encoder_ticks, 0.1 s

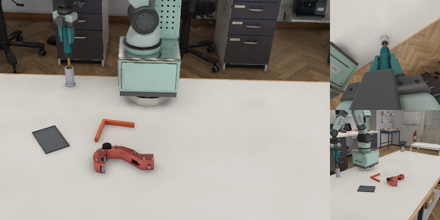R joints 81 19 -26 133 16 31 -95, -79 -358 230, 0 0 -100, -42 -91 0, 32. Camera 1730 -38 1091, -83 6 -56, 4 100 5
2965,2267,1750,3563,2233,2396,967,32

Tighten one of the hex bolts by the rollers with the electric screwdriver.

2917,2196,1709,3544,2164,2476,1035,0
